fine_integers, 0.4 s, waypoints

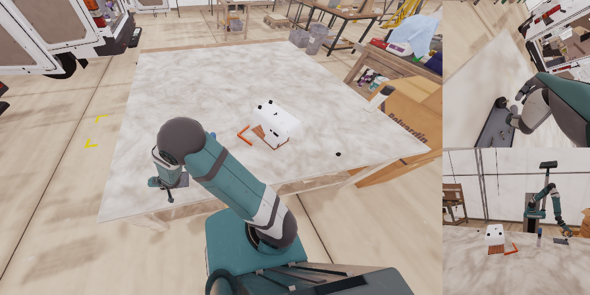R 379 425 44, 35 -4 -94, 22 98 4, 5, tips 18 32 106, 18 62 108, 7 43 74. Base. Camera 13 161 801, 59 -10 -80, -17 -99 0
37945,42460,4440,3111,27632,-37,506,1763,3235,10644,1789,6167,10770,670,4316,7387,0,0,0

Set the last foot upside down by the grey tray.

38036,42315,4512,4800,28551,-585,174,1785,3269,10656,1832,6120,10783,574,4316,7463,-1,0,-1
